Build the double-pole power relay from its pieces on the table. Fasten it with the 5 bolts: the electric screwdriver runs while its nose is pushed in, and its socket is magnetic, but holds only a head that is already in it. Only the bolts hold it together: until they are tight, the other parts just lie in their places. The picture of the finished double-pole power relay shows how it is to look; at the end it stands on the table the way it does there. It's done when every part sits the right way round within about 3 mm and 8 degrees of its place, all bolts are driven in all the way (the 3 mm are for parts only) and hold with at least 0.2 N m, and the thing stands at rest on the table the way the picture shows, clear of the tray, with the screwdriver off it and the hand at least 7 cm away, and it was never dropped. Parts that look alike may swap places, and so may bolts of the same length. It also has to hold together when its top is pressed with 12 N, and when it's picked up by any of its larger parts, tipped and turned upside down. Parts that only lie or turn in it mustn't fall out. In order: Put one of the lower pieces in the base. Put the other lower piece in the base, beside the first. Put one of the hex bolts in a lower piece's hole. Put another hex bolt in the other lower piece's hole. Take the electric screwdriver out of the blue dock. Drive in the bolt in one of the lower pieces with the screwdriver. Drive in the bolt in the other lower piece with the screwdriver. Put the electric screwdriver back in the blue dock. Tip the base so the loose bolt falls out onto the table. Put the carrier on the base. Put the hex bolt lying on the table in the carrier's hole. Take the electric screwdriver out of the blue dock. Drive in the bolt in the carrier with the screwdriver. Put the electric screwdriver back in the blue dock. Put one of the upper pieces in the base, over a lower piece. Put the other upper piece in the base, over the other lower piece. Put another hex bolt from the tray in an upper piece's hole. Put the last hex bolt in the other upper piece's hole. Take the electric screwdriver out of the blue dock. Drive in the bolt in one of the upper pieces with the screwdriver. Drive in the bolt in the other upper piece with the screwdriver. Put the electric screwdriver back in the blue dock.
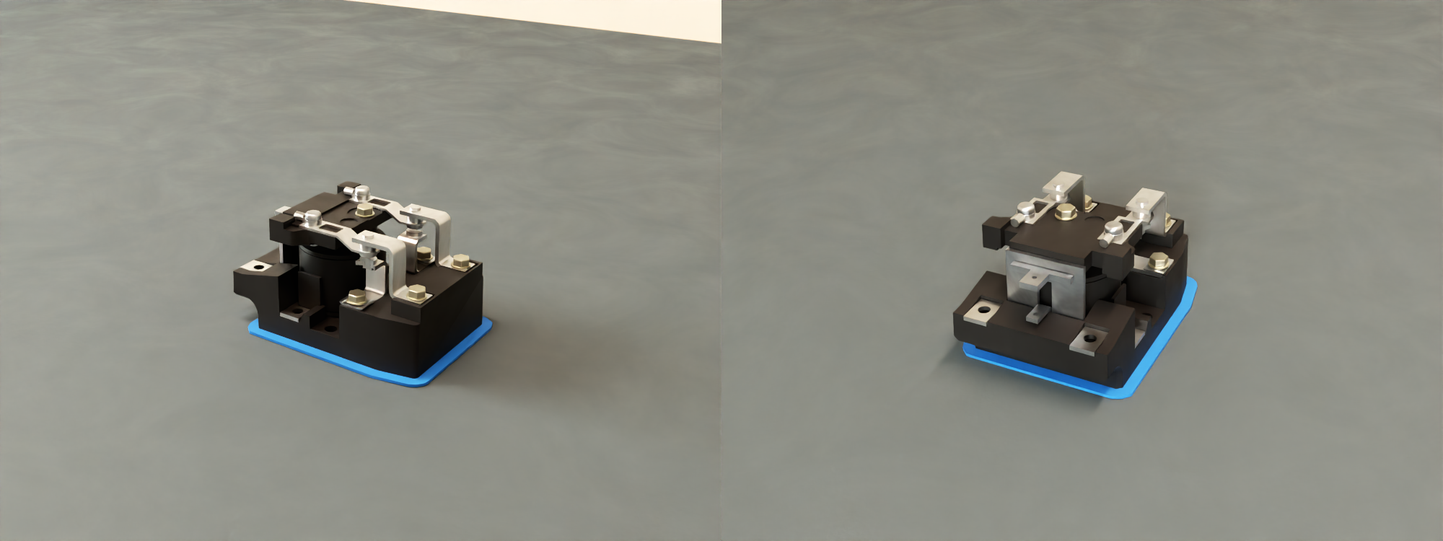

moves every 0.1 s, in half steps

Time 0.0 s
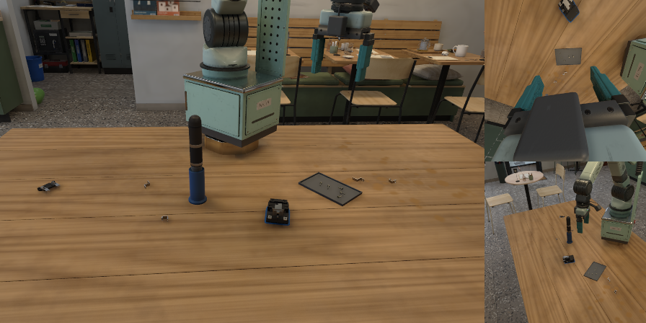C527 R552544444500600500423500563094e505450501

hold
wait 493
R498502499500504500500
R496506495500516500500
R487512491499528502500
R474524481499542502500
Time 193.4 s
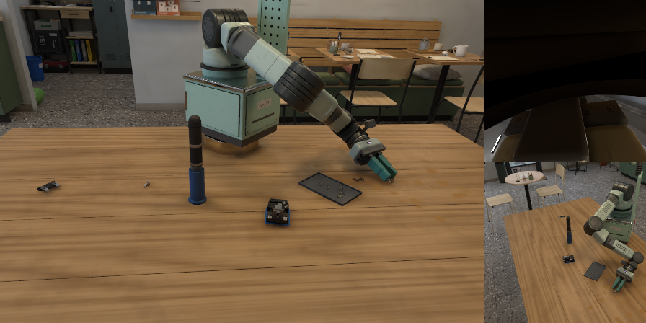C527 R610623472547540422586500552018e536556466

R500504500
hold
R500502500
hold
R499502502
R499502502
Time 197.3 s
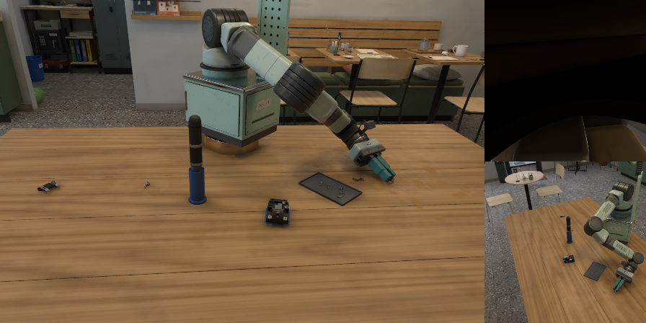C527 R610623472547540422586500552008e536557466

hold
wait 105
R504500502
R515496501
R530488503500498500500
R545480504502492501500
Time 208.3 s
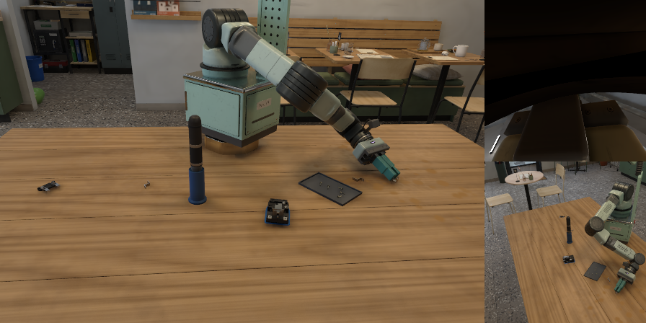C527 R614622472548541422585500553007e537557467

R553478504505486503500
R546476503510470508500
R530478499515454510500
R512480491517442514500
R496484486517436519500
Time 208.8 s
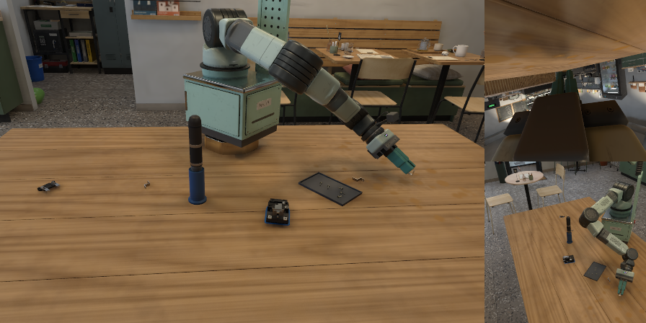C527 R623616472568553449560500580007e531543460

R483488486515434522500
R473488483514434524500
R467490482512434525500
R463492480508434527500
R457492479505434528500
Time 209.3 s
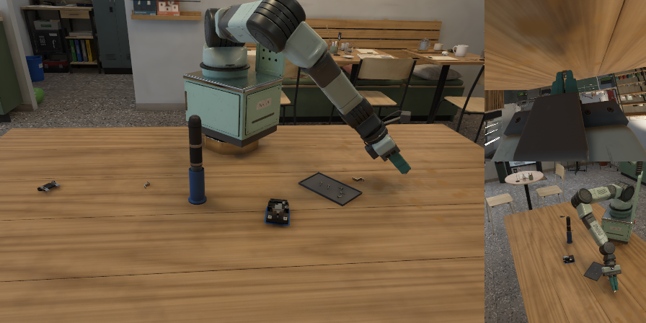C527 R616613467570572498504499600007e517518454

R453490477503434527500
R450490475499434527500
R447490476494436527500e537450532
R445492476490436526500
R443496475488436525500
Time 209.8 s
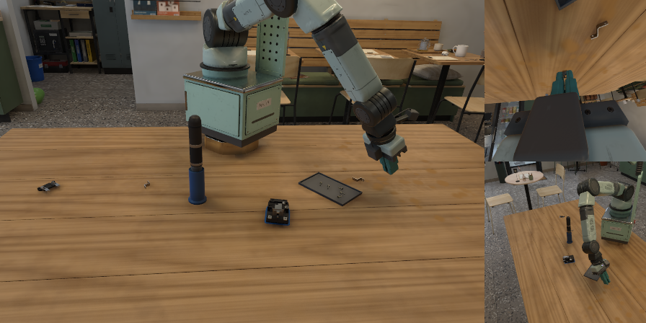C527 R602611461542586529448497585007e525501462

R439496473487434525500
R437496474483434523500
R437496474479434521500
R437498474479436518500
R435496473478436515500
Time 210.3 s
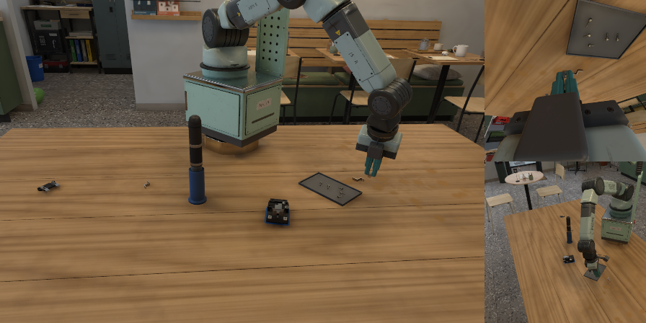C527 R585610454507596528409495541007e530497466

R435496473475436512500
R435498473475436509500
R432500470474436506500
R432500470474436502500
R430498470473436499500e477458513
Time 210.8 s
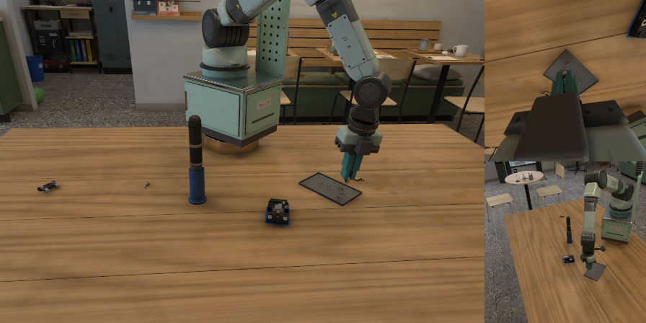C527 R567609446493600503402494483007e529488471

R430498473474438497500
R429500475474436493500
R428504477476436489500
R427506476477436487500
R427506478479438484500
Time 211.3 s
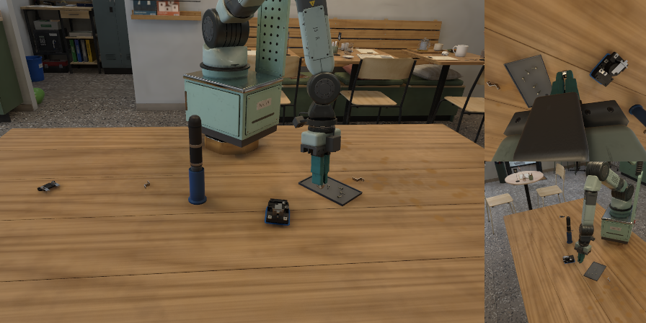C527 R548610439508598480427492432007e524478475

R425504479481436480500
R426502477484436480500
R432504474487440479500
R432510474489446478500e449534447
R433516477491450479500
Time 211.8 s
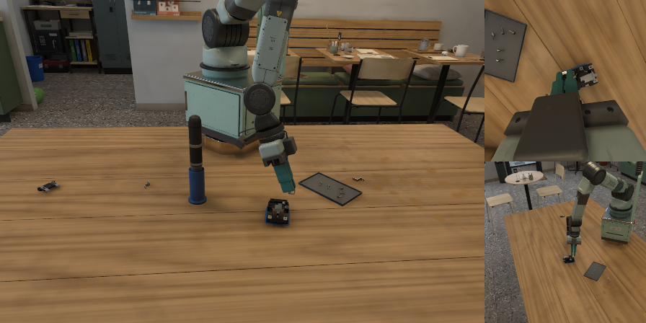C527 R529612433538590481472491404007e522481471

R439518482495462484500
R449520488499476490500
R464522494498488495500
R479522497
R491514500
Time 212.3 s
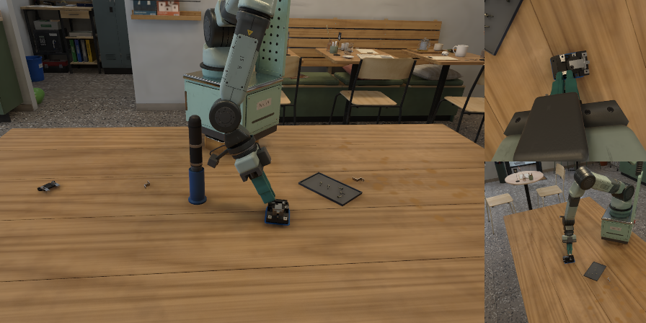C527 R519618430547587486487491401007e511490461

R498506499
hold
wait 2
R500502500
hold
hold
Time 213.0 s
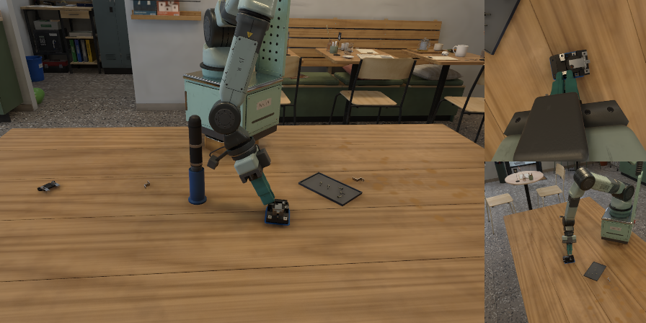C527 R518618430547587486487491401007e511491461

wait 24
R501500503
hold
R501502503
hold
hold
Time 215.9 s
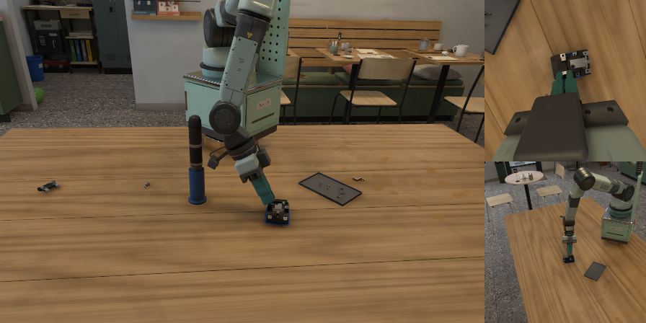C527 R519618431547587486487491401007e511491461

R499502502
hold
R500502500
R500502500
R500504500
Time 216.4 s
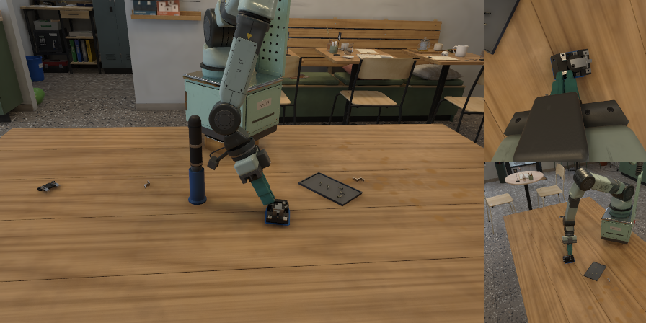C527 R518619431547587486487491401007e511491460

R501504498
R500500500
hold
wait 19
R501502498
R499502497
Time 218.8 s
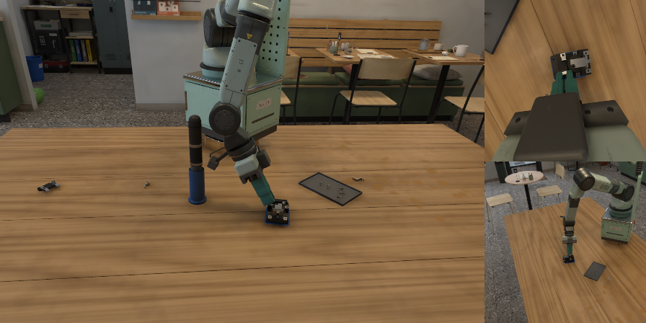C527 R519619431547587486487491401007e511492460

hold
hold
R501502498
hold
hold
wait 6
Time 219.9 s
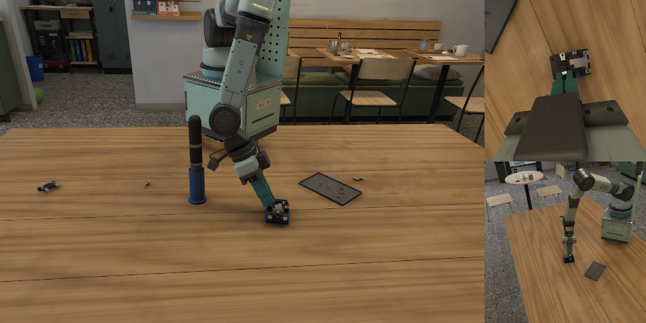C527 R518619430547587486487491401007e511492460

Re427484492
hold
R498500499
hold
hold
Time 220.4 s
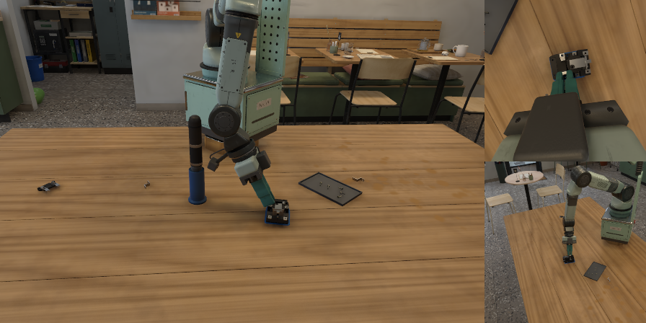C527 R519620430547587486487491401007e502490459

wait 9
R498498499
R498496499
hold
hold
hold
R501500503
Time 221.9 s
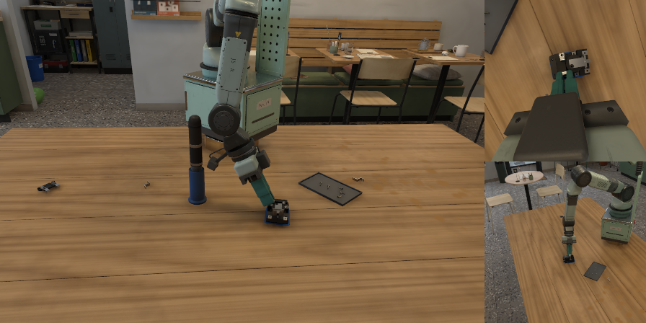C527 R518619430547587486487491401007e501490459

R501502503
hold
R500502500
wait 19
R500502500500500500514
R500502500500500500504
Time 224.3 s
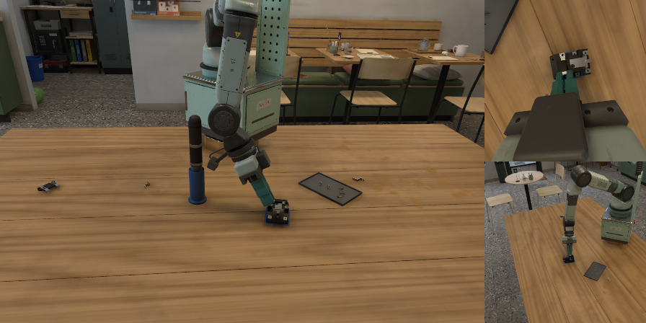C527 R518619431547587486487491401007e501490459

hold
hold
hold
hold
hold
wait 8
